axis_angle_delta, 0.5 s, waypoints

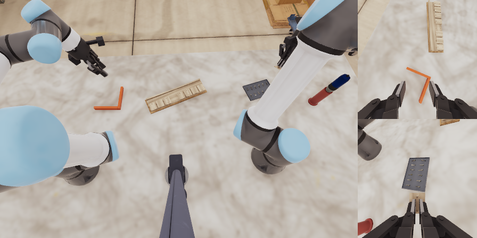R 512 -564 112, -44 37 -82, 87 42 -27, 6. L 437 296 214, 0 -35 -94, -93 -34 13, 48. Camera -100 -3 841, 41 -2 -91, -6 -100 0

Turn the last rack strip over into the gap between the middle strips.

right position: -1.3 19.2 3.2; rotation: 0.44 0.85 -0.30 36.2; gripper: 0.0
left position: -1.5 -11.0 1.2; rotation: -0.51 -0.86 -0.04 22.8; gripper: 5.2
